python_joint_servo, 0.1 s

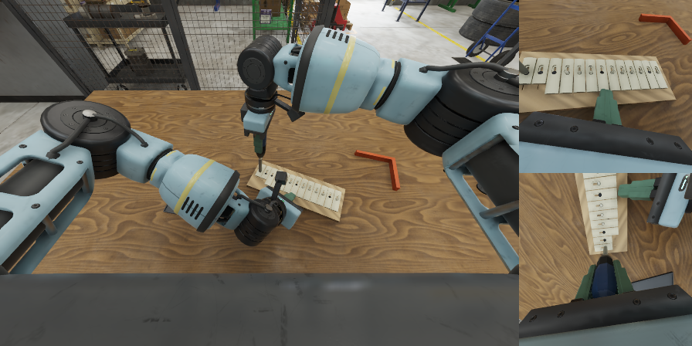R joints 122 10 -90 78 92 -90 -5, 545 -3 908, 0 0 -100, -96 29 0, 28. L joints 115 7 -120 116 15 -63 -79, 441 -96 787, 59 -49 -64, -64 -77 0, 0. Torso joints 368. Base. Head 0 55. Camera 200 0 1258, 57 0 -82, 0 -100 0
right.servo_j([2.129, 0.170, -1.572, 1.363, 1.607, -1.578, -0.083])
right.gripper.move(0.028)
left.servo_j([2.014, 0.128, -2.093, 2.021, 0.254, -1.091, -1.383])
left.gripper.move(0.000)
torso.move(0.368)
base.move(0.000, 0.000, 0.000)
head.move(-0.001, 0.959)

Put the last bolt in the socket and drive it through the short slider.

right.servo_j([2.123, 0.167, -1.576, 1.357, 1.601, -1.574, -0.087])
right.gripper.move(0.000)
left.servo_j([2.012, 0.127, -2.095, 2.015, 0.259, -1.084, -1.384])
